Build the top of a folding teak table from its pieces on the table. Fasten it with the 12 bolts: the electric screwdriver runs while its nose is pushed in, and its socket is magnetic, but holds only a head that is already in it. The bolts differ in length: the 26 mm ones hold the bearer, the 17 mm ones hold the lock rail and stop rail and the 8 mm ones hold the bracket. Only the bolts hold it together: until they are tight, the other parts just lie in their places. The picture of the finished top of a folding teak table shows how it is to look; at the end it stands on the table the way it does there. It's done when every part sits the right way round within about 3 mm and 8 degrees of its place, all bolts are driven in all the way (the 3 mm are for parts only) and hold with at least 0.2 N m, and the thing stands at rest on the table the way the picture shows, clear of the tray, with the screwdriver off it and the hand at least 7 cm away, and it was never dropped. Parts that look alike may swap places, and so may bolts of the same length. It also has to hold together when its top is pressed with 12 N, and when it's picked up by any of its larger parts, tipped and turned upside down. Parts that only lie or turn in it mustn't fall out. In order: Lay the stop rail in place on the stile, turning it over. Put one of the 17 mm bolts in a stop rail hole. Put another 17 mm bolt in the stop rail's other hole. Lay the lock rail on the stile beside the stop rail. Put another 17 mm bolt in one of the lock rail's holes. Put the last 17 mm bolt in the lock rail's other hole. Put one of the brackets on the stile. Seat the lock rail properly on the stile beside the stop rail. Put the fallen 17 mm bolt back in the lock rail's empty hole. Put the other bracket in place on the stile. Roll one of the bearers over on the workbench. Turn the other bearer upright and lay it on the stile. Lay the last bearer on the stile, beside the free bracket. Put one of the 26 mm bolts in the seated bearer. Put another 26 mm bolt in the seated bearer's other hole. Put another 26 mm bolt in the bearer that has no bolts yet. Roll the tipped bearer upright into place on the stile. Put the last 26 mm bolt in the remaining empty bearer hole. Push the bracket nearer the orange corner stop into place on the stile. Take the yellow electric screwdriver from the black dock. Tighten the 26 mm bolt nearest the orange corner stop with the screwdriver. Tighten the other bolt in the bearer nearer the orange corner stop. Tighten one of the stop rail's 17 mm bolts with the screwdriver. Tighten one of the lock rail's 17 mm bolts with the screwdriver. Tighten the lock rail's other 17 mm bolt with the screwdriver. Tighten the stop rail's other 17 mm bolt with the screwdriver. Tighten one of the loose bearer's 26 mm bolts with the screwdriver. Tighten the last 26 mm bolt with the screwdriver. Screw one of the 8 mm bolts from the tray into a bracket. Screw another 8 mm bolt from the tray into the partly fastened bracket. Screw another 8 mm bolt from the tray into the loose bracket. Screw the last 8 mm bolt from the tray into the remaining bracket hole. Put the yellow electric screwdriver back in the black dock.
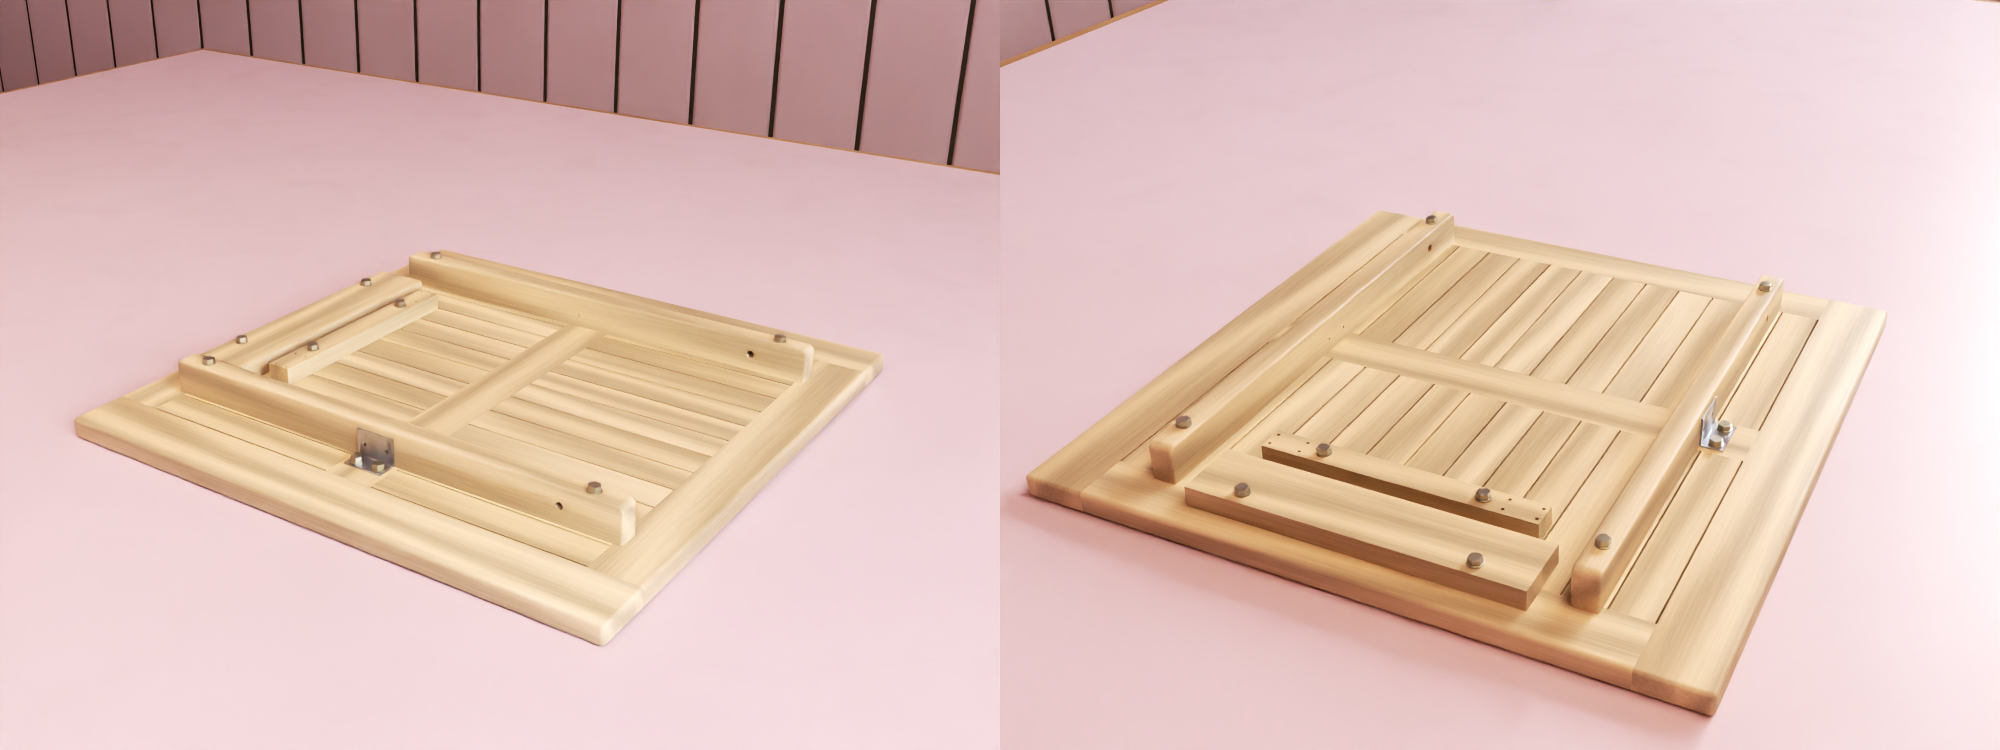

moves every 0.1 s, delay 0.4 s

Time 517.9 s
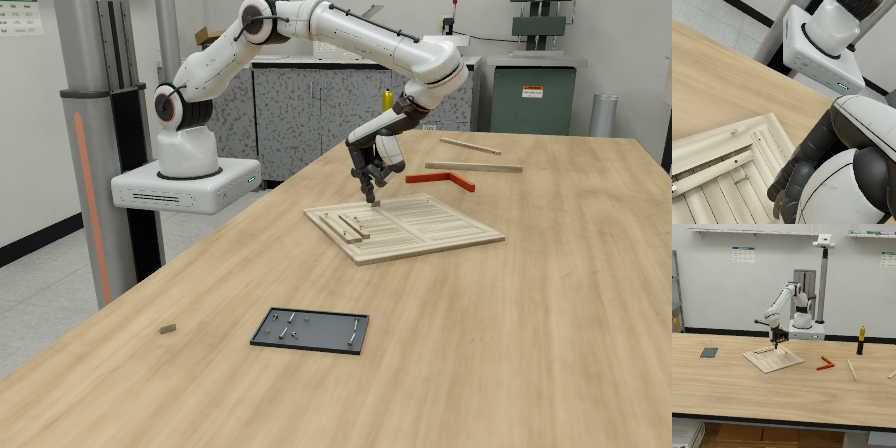C520 R515587531500600500421500561000t530563614i525566676m509562606r486557594l469556585e461501572

hold
hold
hold
hold
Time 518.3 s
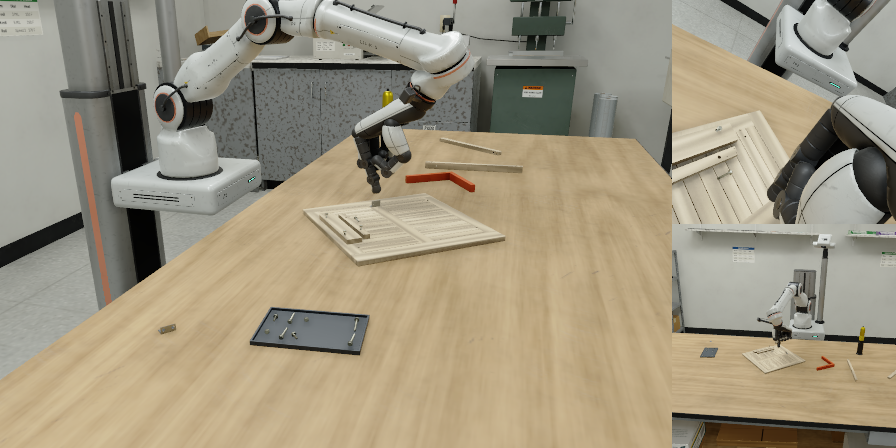C520 R519583535500600500421500561000t530563614i525566676m509562606r486557594l469556585e462501574

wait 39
R494502497
R488505491
R484507487
R483507486
R484507486
R484507486499499500500
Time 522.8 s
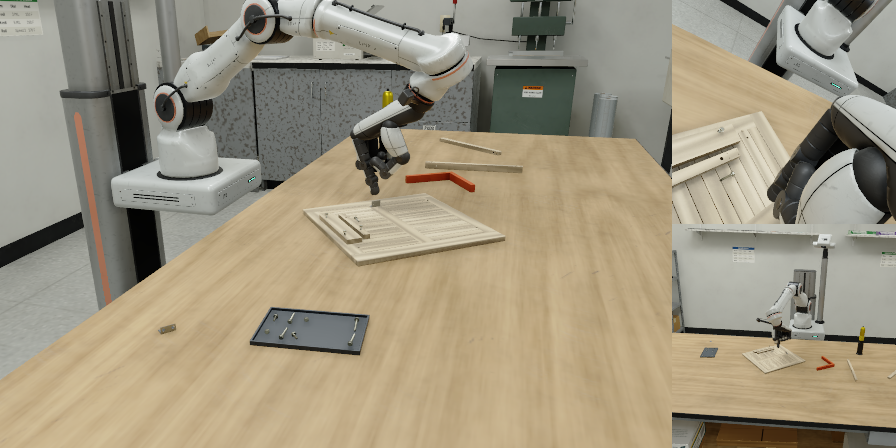C520 R518584535500600500421500561000t530563614i525566676m509562606r486557594l469556585e462501574

R487508490
R492508495
R496508498
R497508499
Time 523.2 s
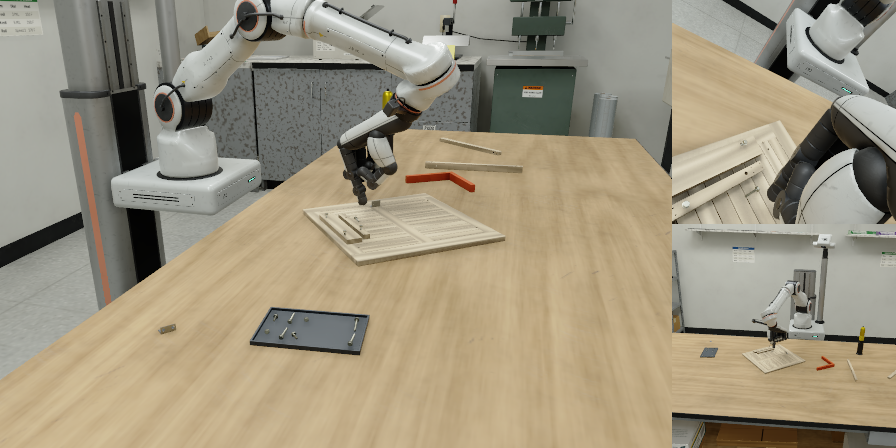C520 R510588528500600500421500561000t530563614i525566676m509562606r486557594l469556585e459499571

R498506500
hold
hold
hold
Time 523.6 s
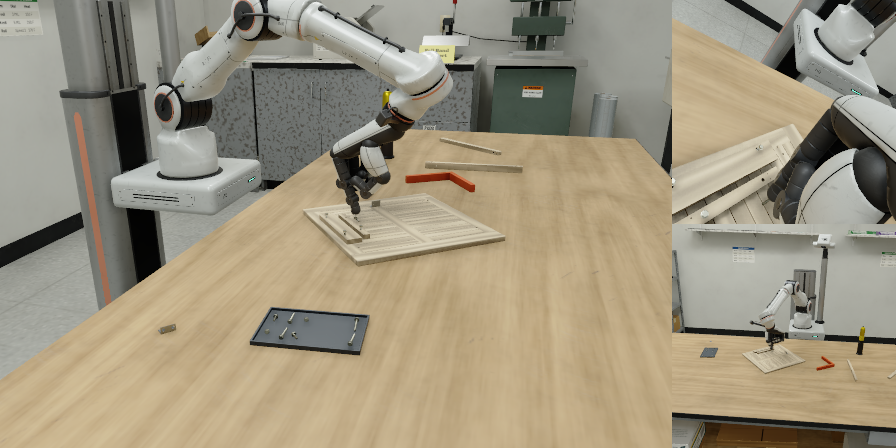C520 R507592525500600500420500560000t530563614i525566676m509562606r486557594l469556585e458499570

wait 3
R499500500
R499502500
R499503501
R500502501
hold
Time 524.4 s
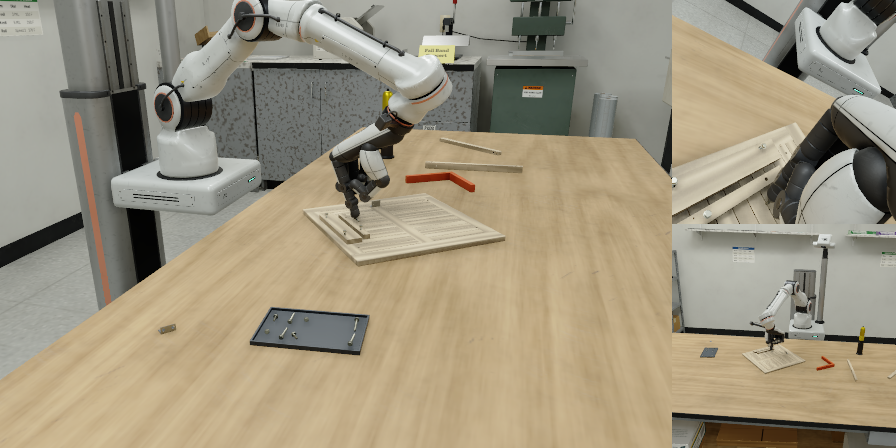C520 R507593525500600500420500560000t530563614i525566676m509562606r486557594l469556585e458499570

R500500501
R501500501
R501500501
R501500501
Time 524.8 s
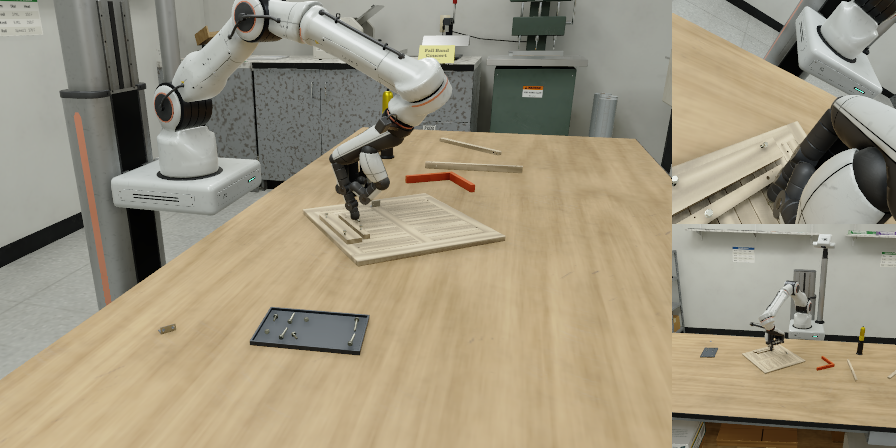C520 R507595525500600500420500560000t530563614i525566676m509562606r486557594l469556585e458499570

R502500502
R503500502
R503500501
R502500501
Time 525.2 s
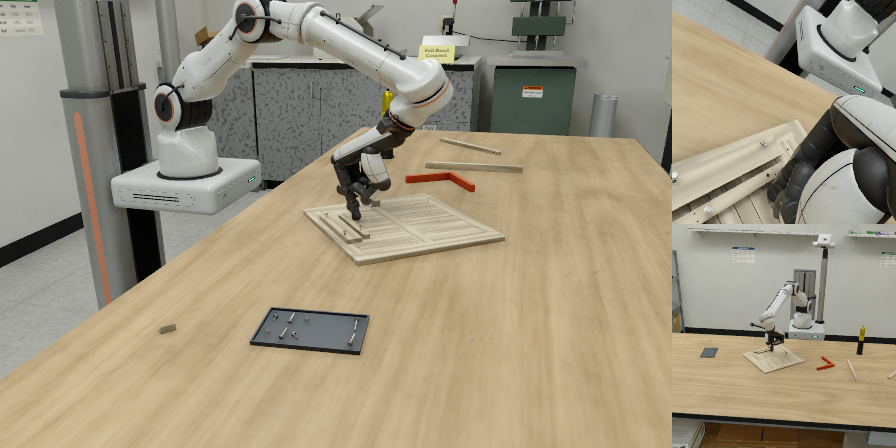C520 R508595526500600500420500560000t530563614i525566676m509562606r486557594l469556585e459500569

R503500501i499503501
R503500501
R503500501
R503500502
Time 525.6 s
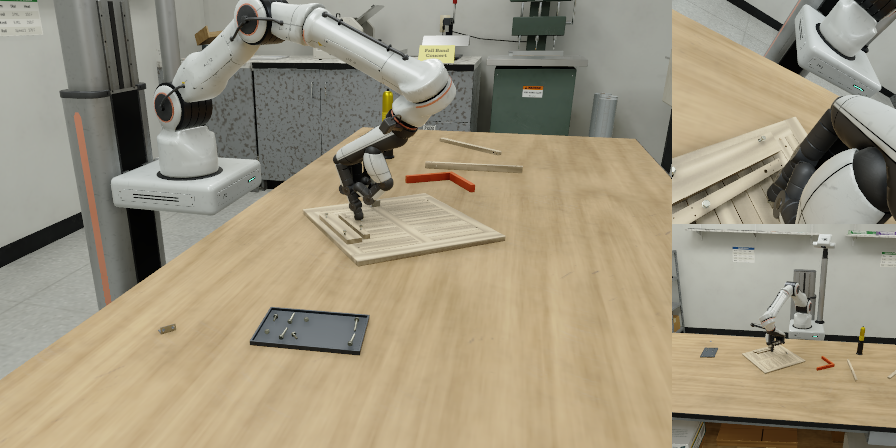C520 R509595526500600499420500560000t530563614i525566676m509562606r486557594l469556585e459501570

R499499500
hold
hold
Ri500499500
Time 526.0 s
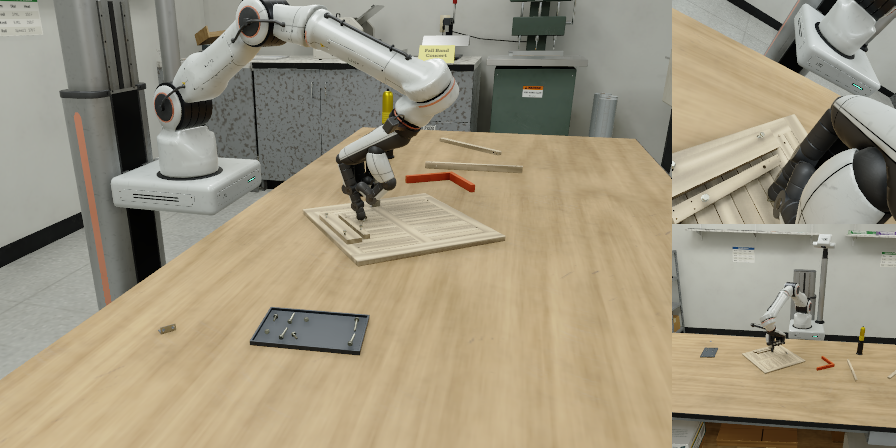C520 R510595526500600499420500560000t530563614i524568677m509562606r486557594l469556585e460502569

hold
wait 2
R498497501i500499500
R498493501i500500501
R502488506
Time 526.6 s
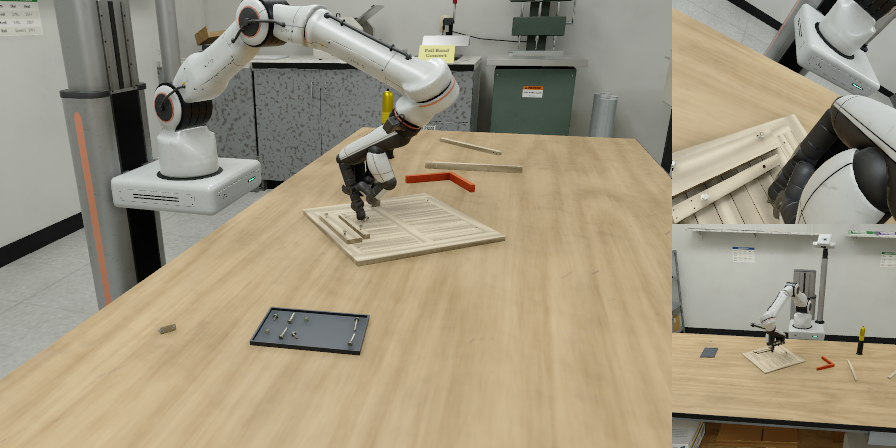C520 R510595526500600500420500560000t530563614i524568677m509562606r486557594l469556585e460502569

R507486511
R510485514
R511485514
R510485514
R509486513
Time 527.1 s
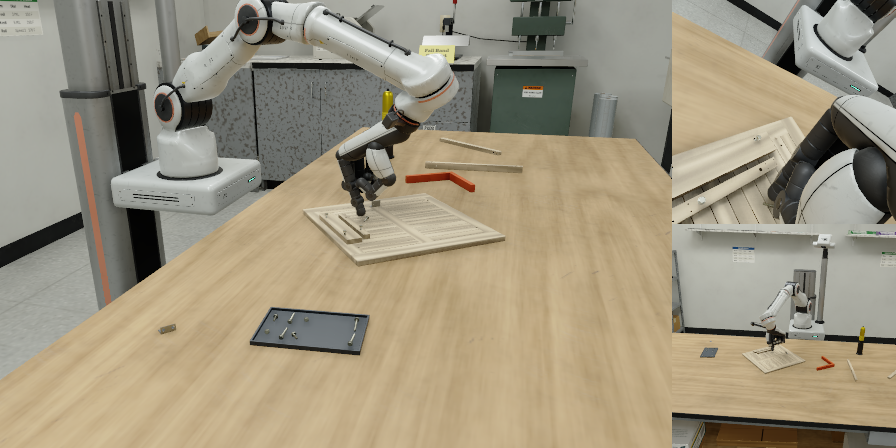C520 R511592527500600500420500560000t530563614i525568677m509562606r486557594l469556585e460500570

R506491509
hold
hold
hold
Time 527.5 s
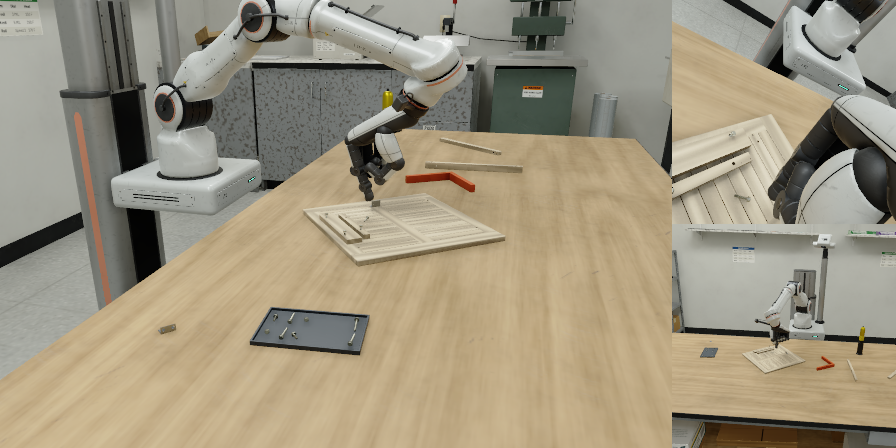C520 R515587532500600499420500560000t530563614i525568677m509562606r486557594l469556585e461499573

R499499501
hold
hold
hold
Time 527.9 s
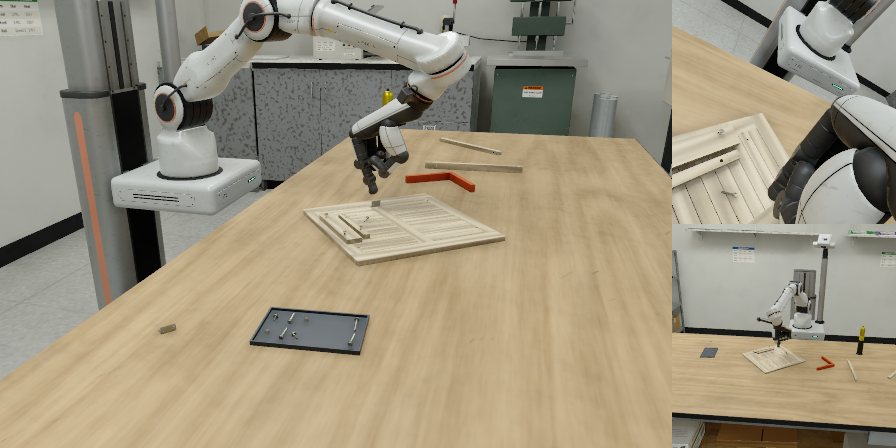C520 R517584535500600499420500560000t530563614i525568677m509562606r486557594l469556585e461499574

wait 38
Rt500500503i499504501
Rt499499522i497524505
Rt496476553i497544506
Rt493437559i498568500
Rt493428538l501500500
hold
Rt498476497i500514496
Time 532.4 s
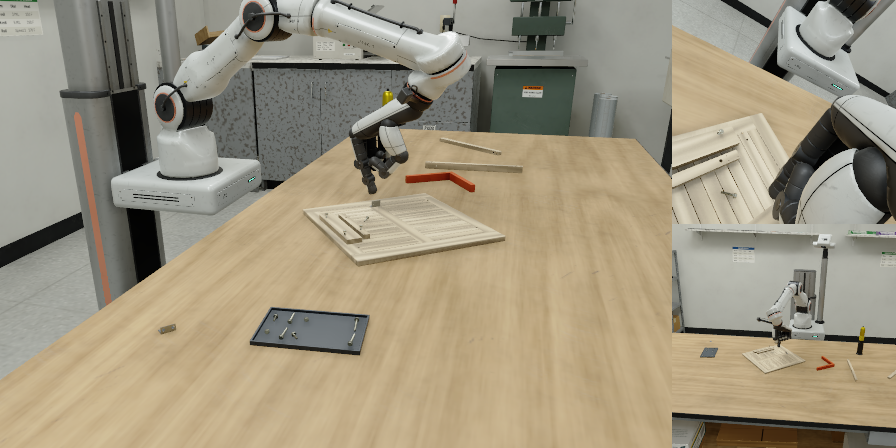C520 R517584535500600499420500560000t530563616i524570677m509562606r486557594l469556585e461499574

Rt499491498
Rt500495499
hold
R499500501499499501500t500508501i500490502
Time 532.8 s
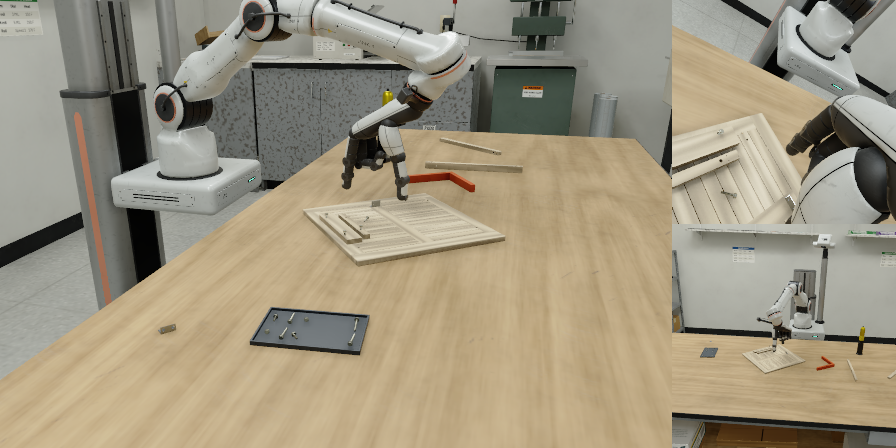C520 R517584535500600499420500560087t522494677i521641679m509562606r486557594l469556585e461499574

R500504503495494504500t500513501i500484502
R500509506492490506500t500515501i500484501
R500511507491489507500t500512500i500488500
R500510506490488507500t500512500i500489500
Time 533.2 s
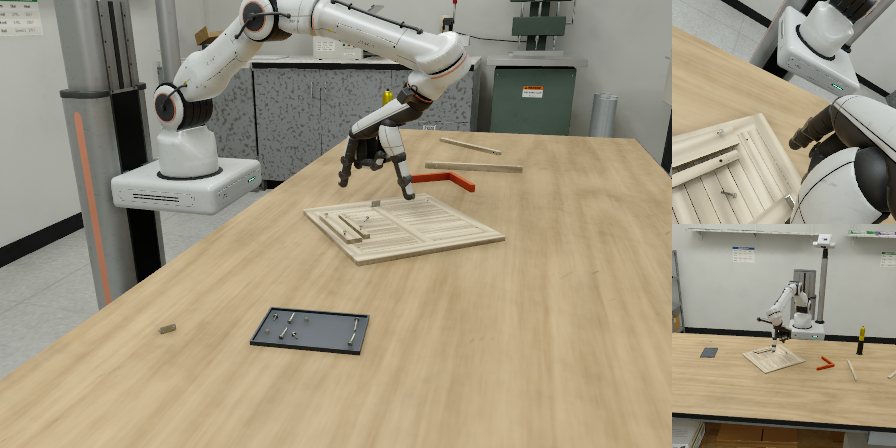C520 R517584535500600499420500560099t521485675i521648676m509562606r486557594l469556585e461499574

R500510506490488507500t500513500i500488500
R499509506492490506500t500513500i500488500
R499504503495495503500t500511500i500488495
R499500501t500509497i500488487
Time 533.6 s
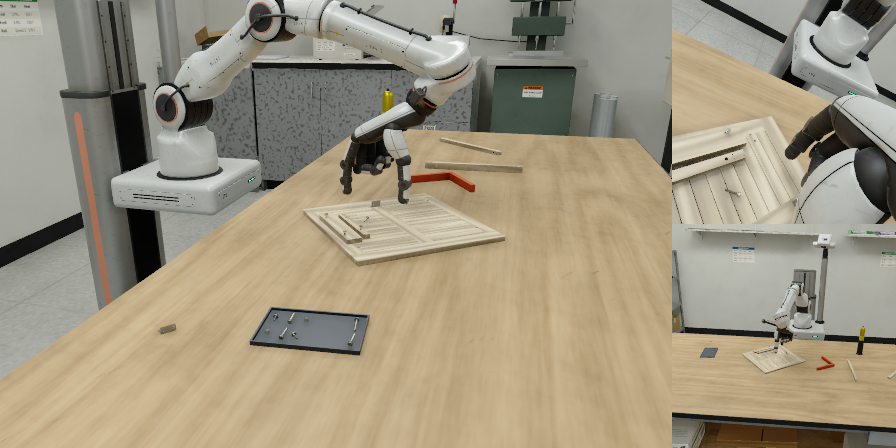C520 R517587536493599489413499550074t522501677i521630678m509562606r486557594l469556585e464500579

R499499500500500500500t500509491i502488480
Rt500510484i502490484
Rt501507485i502490491
Rt500503492i501490498
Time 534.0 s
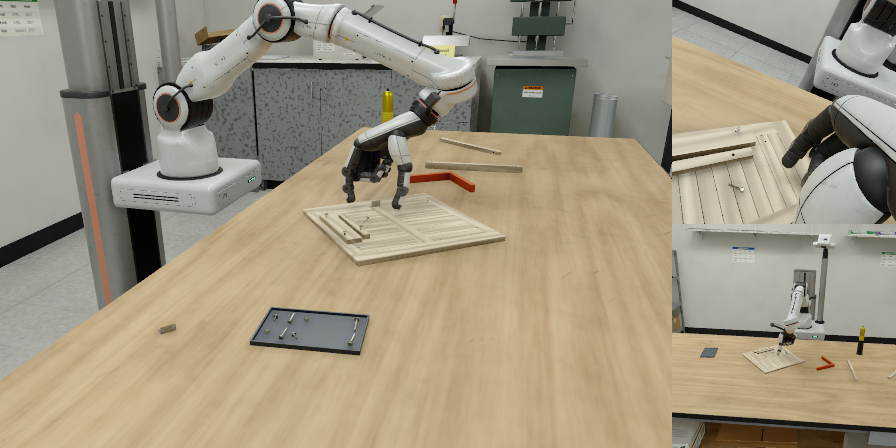C520 R517591538487597477408497538054t521514677i521616678m509562606r486557594l469556585e467500584

Rt501506493i501489500
Rt502511495i502488500
Rt502511496i501489500
Rt502508498i501494499
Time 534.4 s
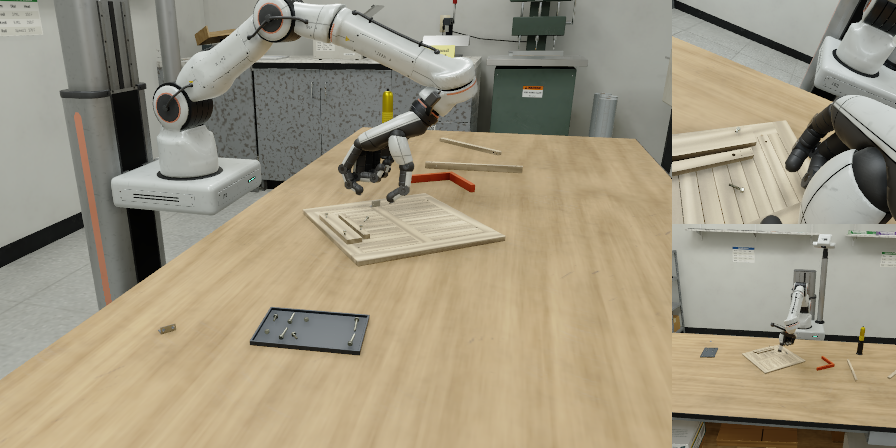C520 R517591538487596477407497538031t522528662i523599657m509562606r486557594l469556585e467500584

Rt500506500i500496500
Rt500509500
Rt500509500i500499500
Rt500500499i500498499
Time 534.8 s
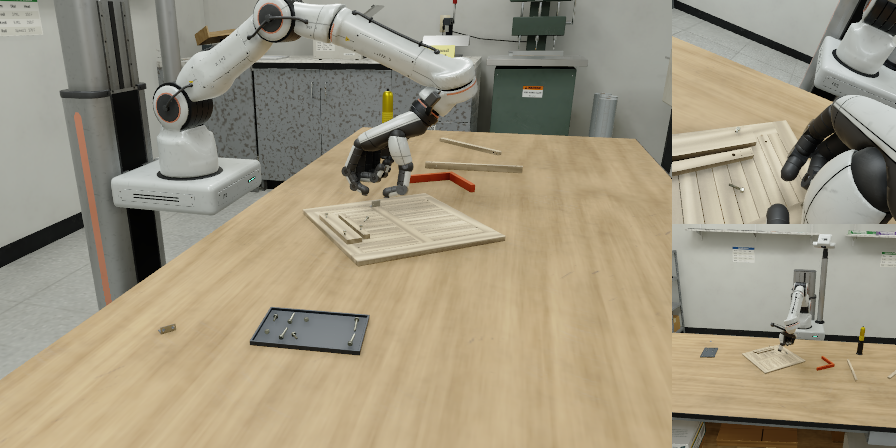C520 R517591538487596477407497538014t524538655i525585657m509562606r486557594l469556585e467500584

Rt501500498i501496498m500500497r500500497l501500497
Rt500502498i501494497m500499495r500500496l501501496
Rr500500496
Rt500504499m500500495r500500496l501501496
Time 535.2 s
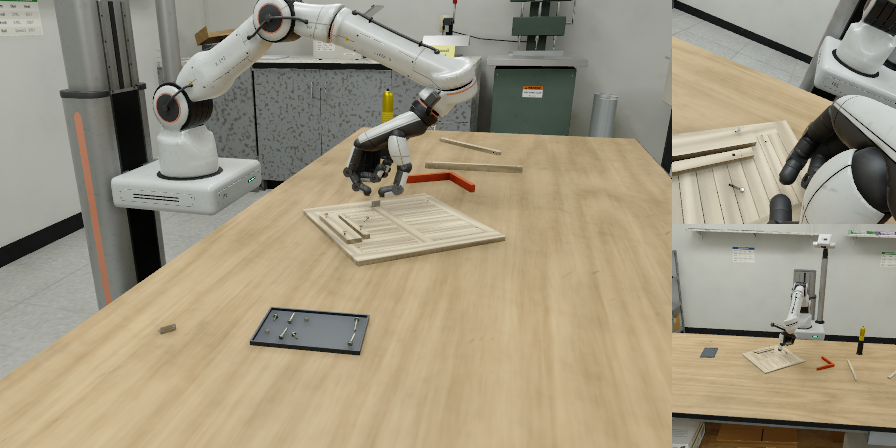C520 R517591538487596477407497538003t524548655i526581657m509562606r486557594l469556585e467500584

Ri500499500m500500495r500500496
Rt500499502i499506503m500500499r500500499l501500500
Rt500501502i499506503m499502505r500500506l500499502
Rr500500507
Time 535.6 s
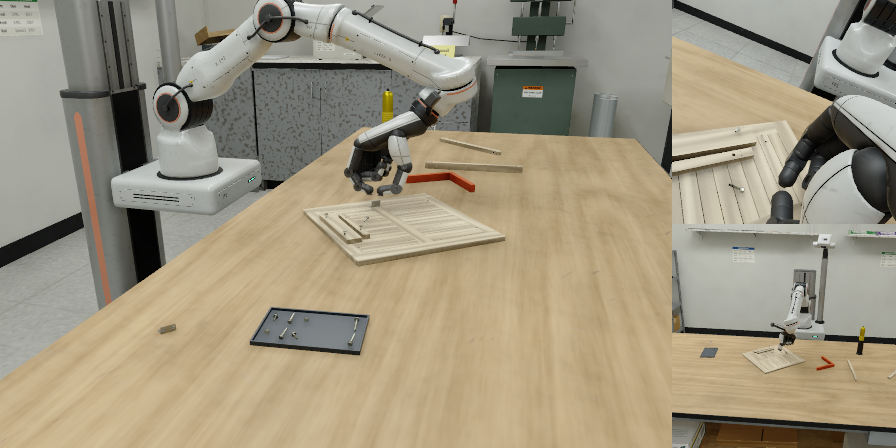C520 R517591538487596477407497538000t525550653i527576654m509561601r486557590l470556581e467500584

Rm499502505r500501504l500500502
Rm500500503r500500502l500500503
hold
Rm500499502
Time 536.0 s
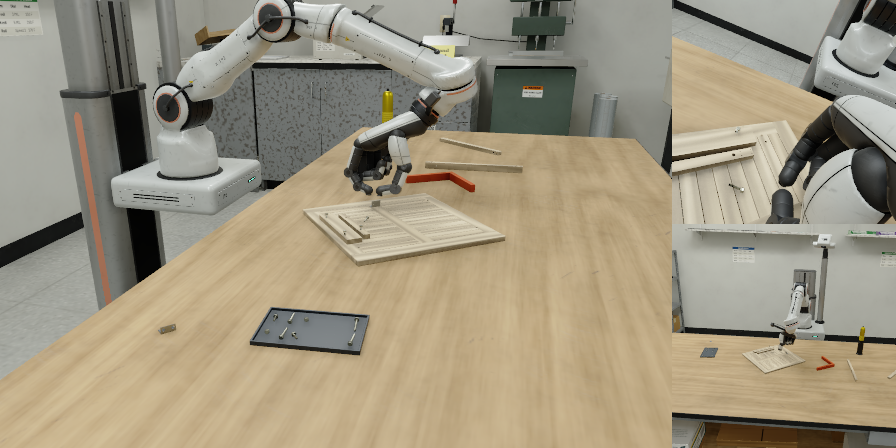C520 R517591538487596477407497538000t525551654i526580656m509561599r486557589l470556580e467500584

Rl501500501
hold
hold
hold
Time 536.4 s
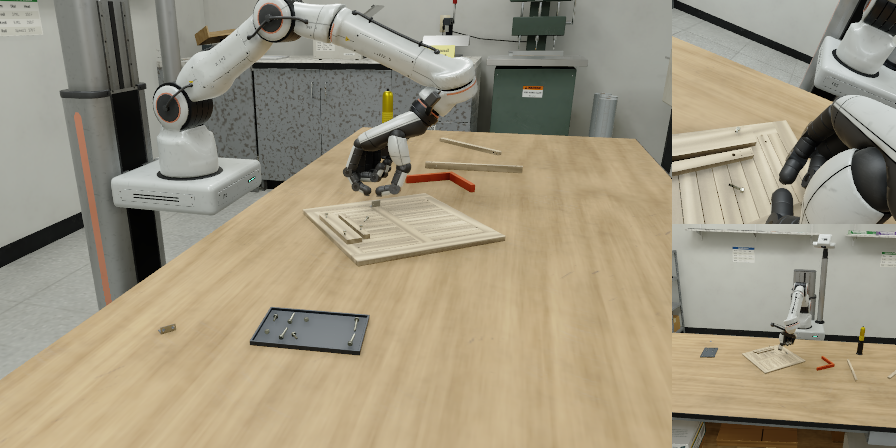C520 R517591538487596477407497538000t525552655i526582657m509562605r486557594l469556584e467500584

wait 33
R499499500500501500500
R500499500500502500500
R500499500500502500500
hold
hold
hold
hold
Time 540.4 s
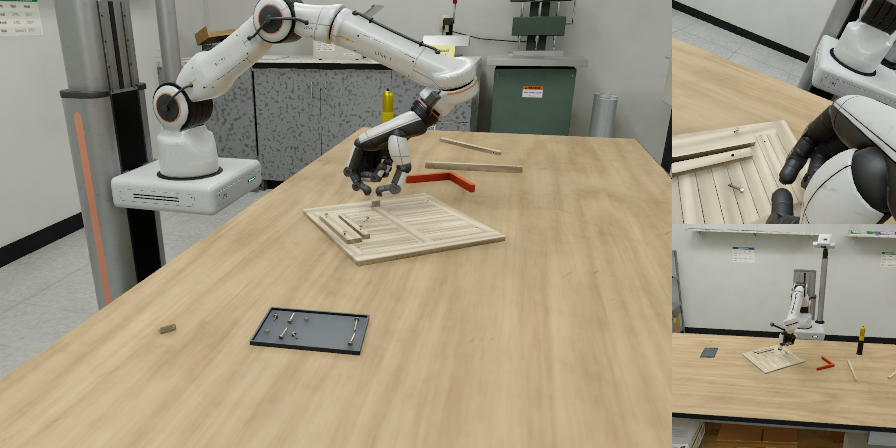C520 R517591538486596477408497539000t525552655i526582657m509562605r486557594l470556584e467501584

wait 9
R498501497
R495505490
R492509483500499500500
R491510481
R492510483500499499500
R495510488
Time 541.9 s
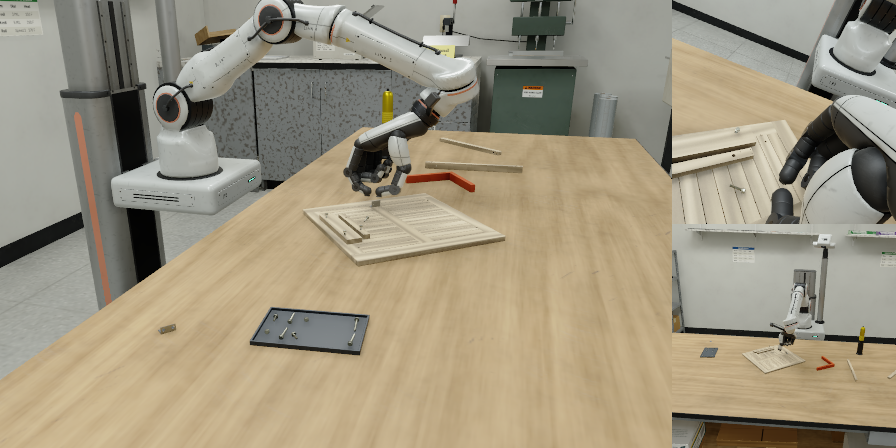C520 R516591537486596477408496540000t525552655i526582657m509562605r486557594l470556584e468501583

R497509494
R498508498
R499505500
R499502500
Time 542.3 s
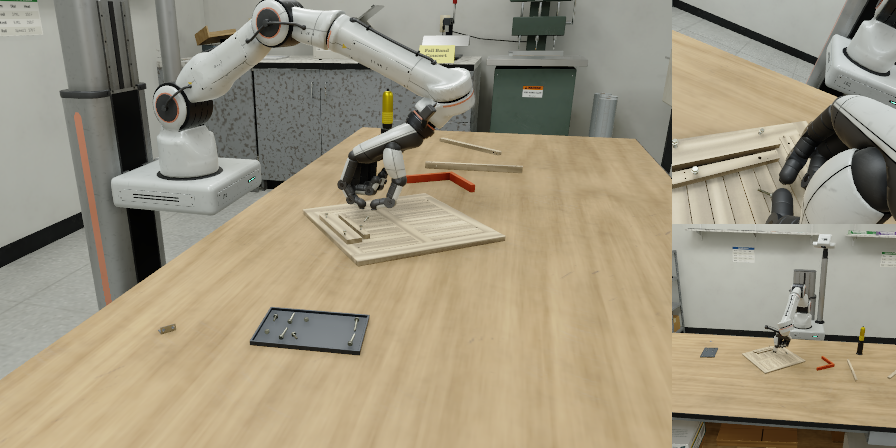C520 R513596529487596477408497539000t525552655i526582657m509562605r486557594l470556584e467503580

hold
hold
hold
hold
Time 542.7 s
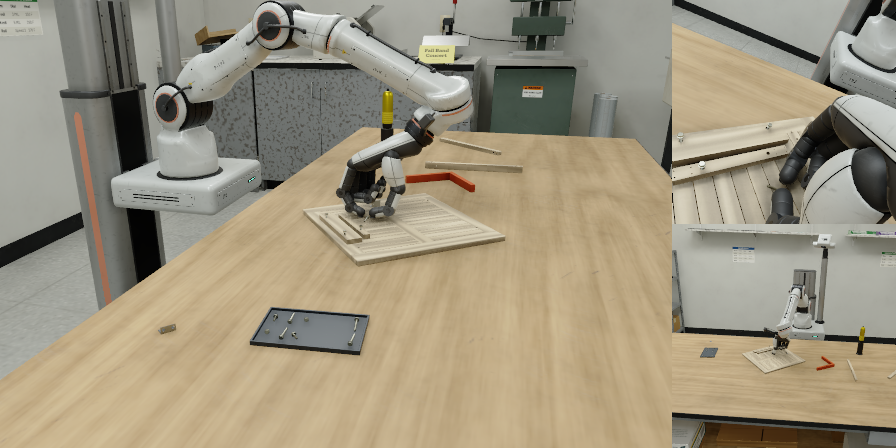C520 R513599528487596477408497539000t525552655i526582657m509562605r486557594l470556584e467504579

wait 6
R499500501
R500501501
R500501500
R499501500
R499501500
R499501500
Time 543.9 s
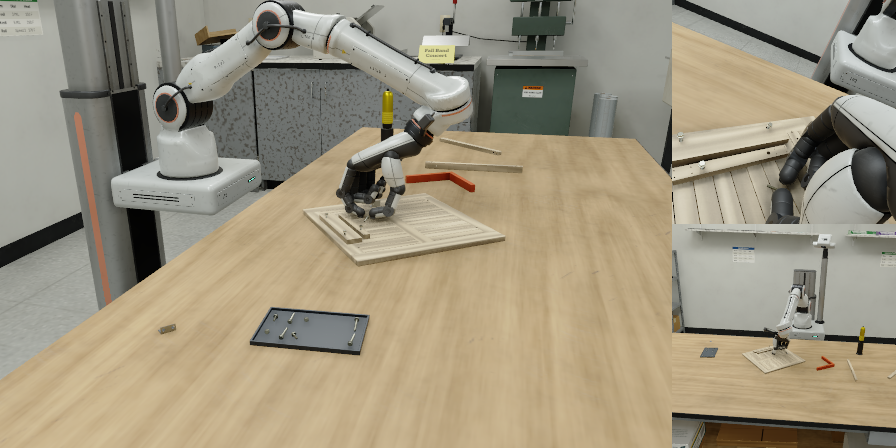C520 R513600528487596477408497539000t525552655i526582657m509562605r486557594l470556584e467504579

hold
Ri500499500
Rt499504501i500495500
hold
R499501501i501495500
Rt500499500i500499500
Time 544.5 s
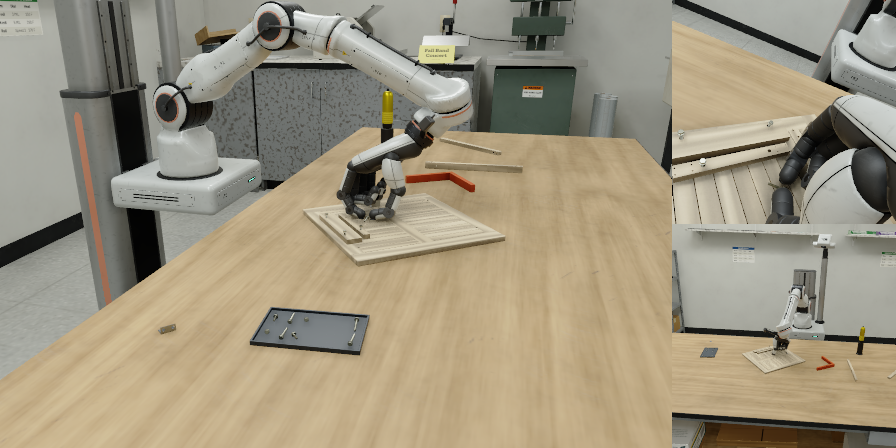C520 R513600528487596477408497538000t525553654i526582657m509562606r486557594l470556584e468504579

Rt500501499i500498499m500500498r500501498l500500499
R499501500i500498499m500500495r500500496l500500497
Rr500500496l500500496
Rm500500495r500500496
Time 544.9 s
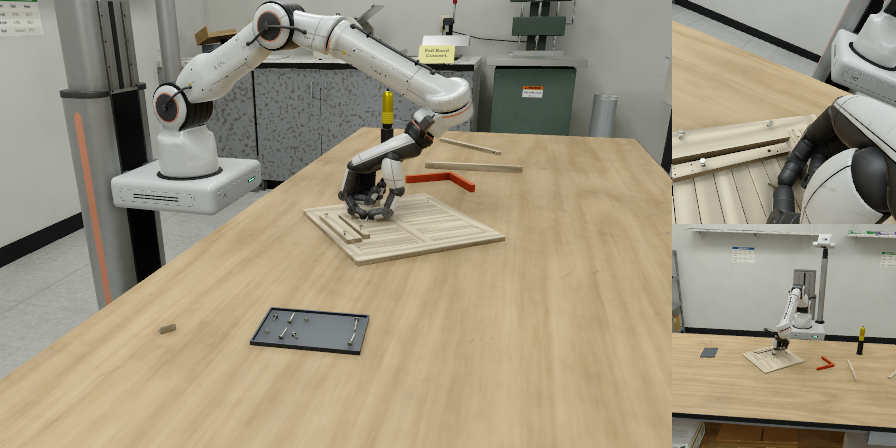C520 R513600528487596477408497539000t524556655i526577657m509562606r486557594l470556584e468504579

Rt500501500m500500496r500501496l500501497
hold
R499499500m500500498r500501498l500501498
R499497500
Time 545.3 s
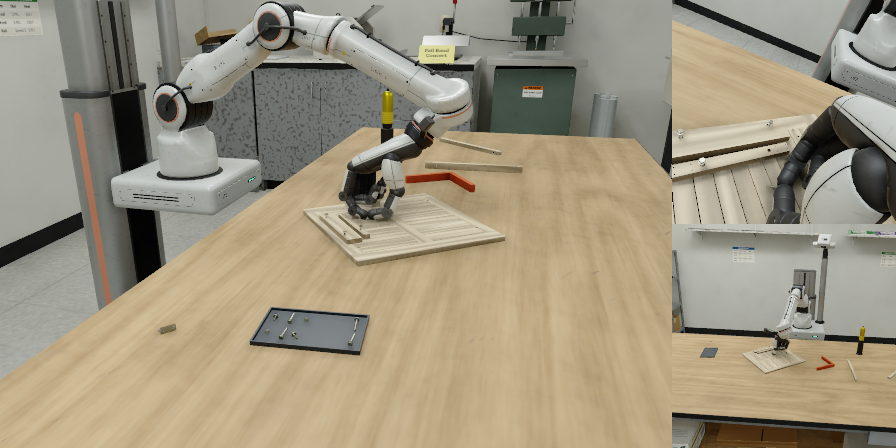C520 R513601528487596477408497539000t524556654i527575656m509562601r486557590l470556581e468504579

R499493500i500499500
R499488500t500501500
R499486500r500500499
R499485500
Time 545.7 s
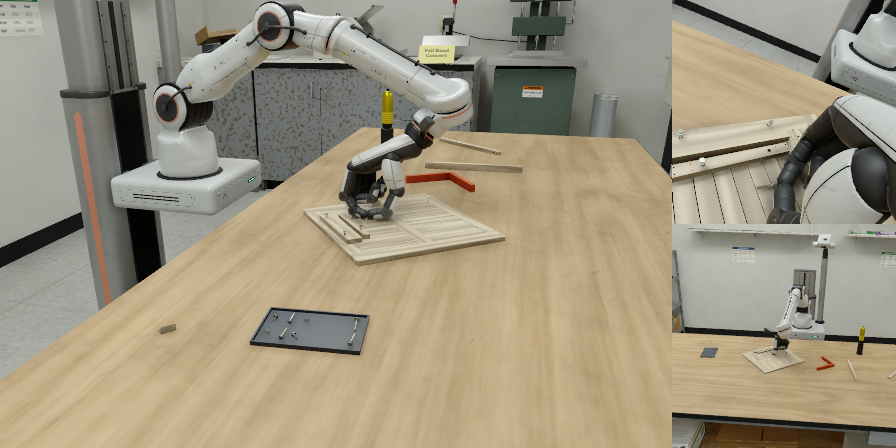C520 R513601528487596477408497538000t525557653i527575656m509562597r486558587l470557578e468504579

R499487500
Rt500501500
hold
hold
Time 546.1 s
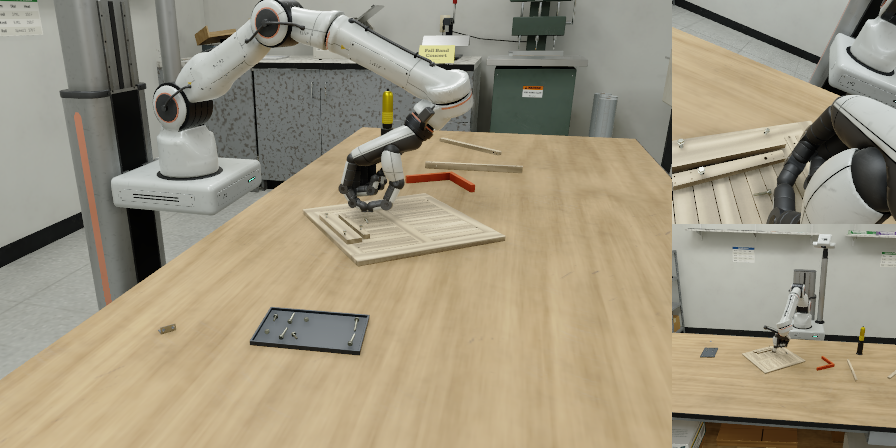C520 R513596528487597477408497538000t525558654i527574656m509562597r486558586l470557578e467503579

hold
hold
hold
hold
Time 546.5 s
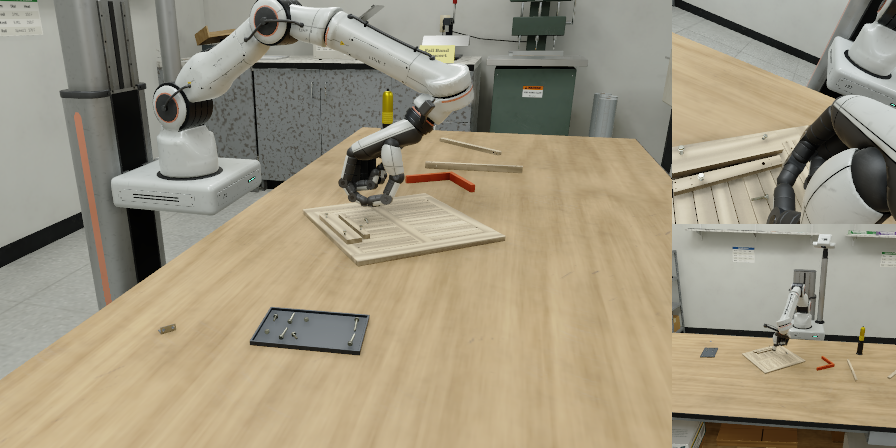C520 R513593528487596477408497539000t525558654i527574656m509562597r486558586l470557578e466502579

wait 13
R500504500
R500510500
R499513501
R499511501
R499506500
hold
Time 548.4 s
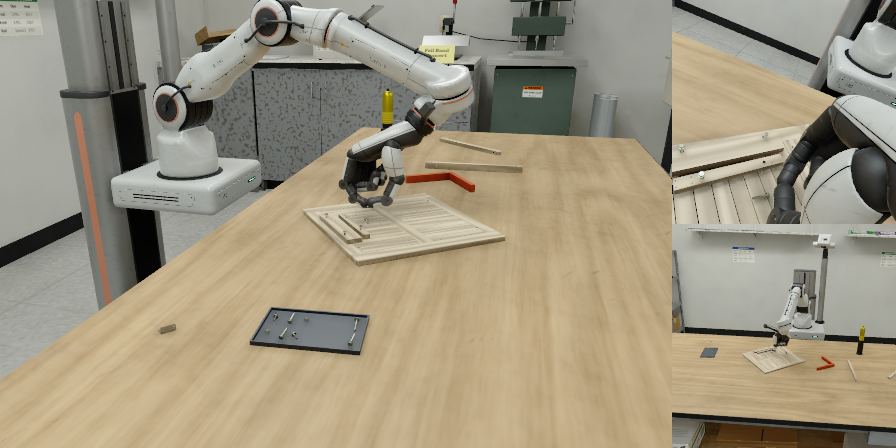C520 R513595528487596477408497539000t525558654i527574656m509562597r486558586l470557578e466502579

hold
hold
hold
hold
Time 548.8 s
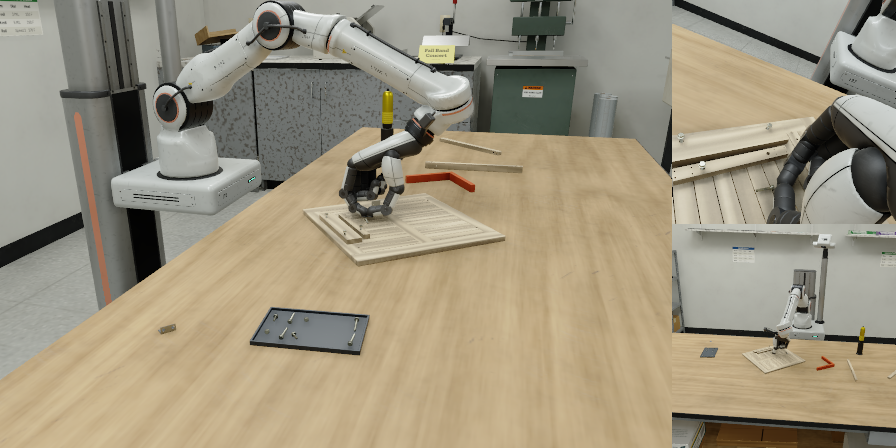C520 R513599528487596477408497539000t525558654i527574656m509562597r486558586l470557578e467504579

Rr500500501
Rt500498500i500503500m500500503r500500503l500499502
Rt500495500i499506500m500500507r500497505l500498504
Rt500494501i499507501m500500508r500499507l500499506
hold
Ri500502500
Rl500500501
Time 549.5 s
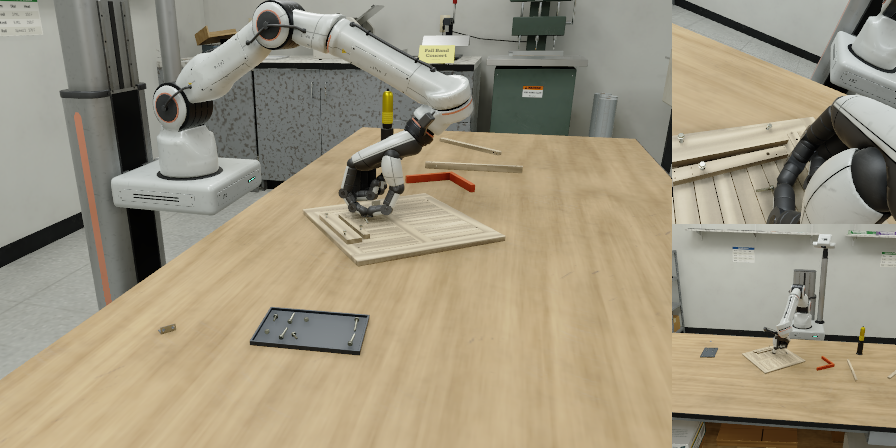C520 R513599528487596477408497539000t525558654i527575656m509562598r486558587l470557578e467504579

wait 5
R500498502
R502492508
R504487514
R505485516
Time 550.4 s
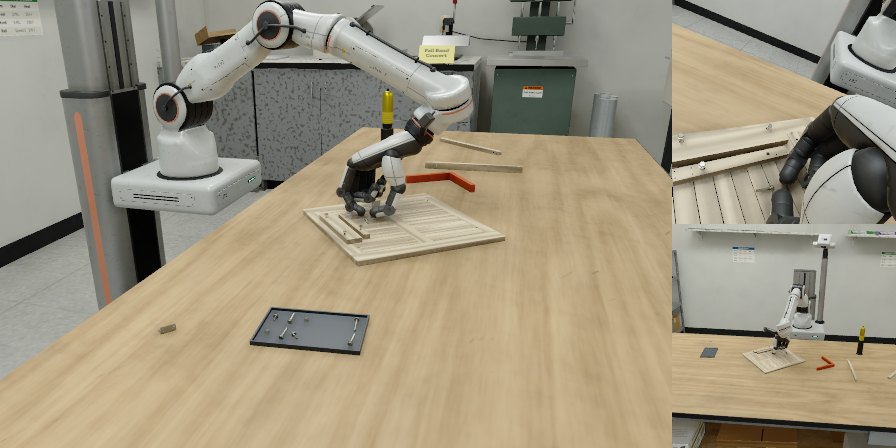C520 R513599528487596477408497539000t524552655i526581656m509562606r486557594l470556585e467504579

R505486515
R505486514
R504488513
R502492508
